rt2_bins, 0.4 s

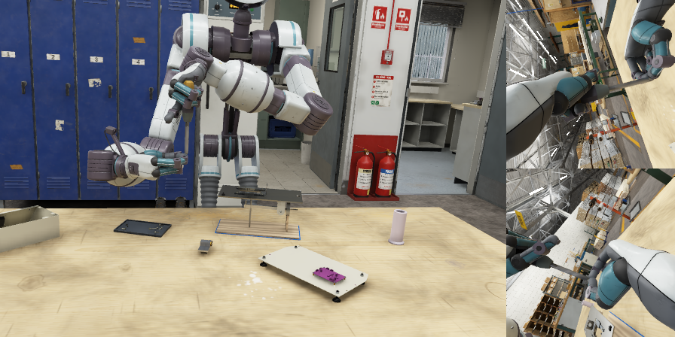R 743 -241 251, -16 98 14, 98 17 -6, 0, tips 24 51 133, 28 65 135, 9 56 79. L 795 -206 397, 77 49 -40, -55 83 -5, 0, tips 85 -118 98, 31 -41 86, 8 -44 69. Base. Camera 1966 -312 532, -95 20 -24, 19 98 6

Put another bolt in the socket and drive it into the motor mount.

0 127 127 129 128 128 128 255 128 128 128 128 128 128 128 128 128 128 128 128 128 128 128 255 128 128 128 128 128 128 128 128 128 128 128 128
